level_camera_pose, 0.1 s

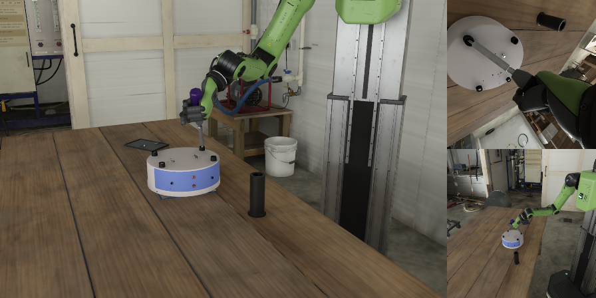R -136 282 1186, -96 26 -12, 26 62 -74, 0, tips 35 65 102, 20 38 68, 5 37 68, -9 33 64. Base. Camera 508, 0 31 95, 100 1 0
R466570547404526488526562426000t500500500i500500500m500500500r500500500 B500500500

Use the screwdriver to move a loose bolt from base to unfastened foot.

R466571546404526487527561425000t498502499i501506488m500508489r499510485
